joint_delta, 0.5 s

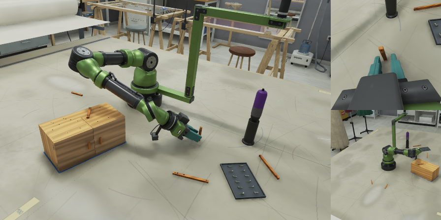R joints 18 77 71 121 -38 40 -90, 141 337 791, -60 56 -57, 68 73 0, 25. Camera 879 607 1348, -75 -42 -51, -52 85 6

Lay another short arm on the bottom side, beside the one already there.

R500499500504501496503498
